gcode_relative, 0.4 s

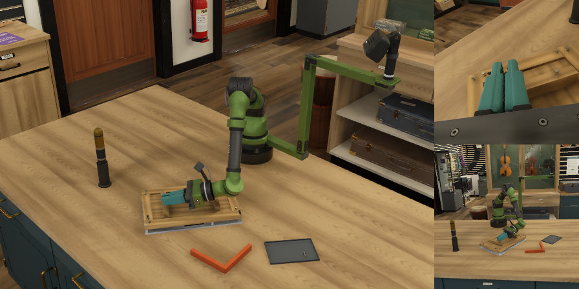R 507 85 80, 68 -69 -24, -71 -70 -1, 6. Camera 1329 1145 1051, -61 -61 -50, -71 70 0

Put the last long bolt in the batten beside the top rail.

G91 G1 X-1.1 Y1.6 Z-1.6 A-2.2 B-1.5 C0.1 S0.0
